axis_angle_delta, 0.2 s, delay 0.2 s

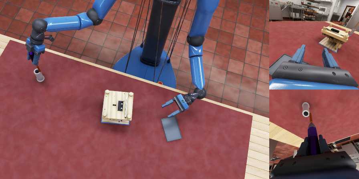R 561 -592 274, 46 -18 -87, 41 91 3, 34. L 547 202 118, 68 -69 -25, -71 -70 0, 60. Base. Camera 1170 51 1660, -41 -4 -91, -29 95 9

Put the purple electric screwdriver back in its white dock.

right position: -0.2 -2.4 -0.7; rotation: 0.06 -0.03 -1.00 0.4; gripper: 2.4
left position: 0.0 0.1 0.0; rotation: -0.32 -0.90 -0.29 0.2
base: 0.0 0.0 0.0
